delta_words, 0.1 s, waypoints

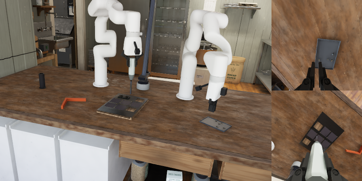R -6 312 1311, 1 100 0, -96 1 -29, 34. L 438 487 1122, 1 100 0, 63 -1 78, 9. Camera 604, 2 35 94, 100 -5 0

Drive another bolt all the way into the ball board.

R up 1 tipaway 0 close 34 L right 41 down 42 near 18 tipnear 10 cw 3 tipright 11 open 2
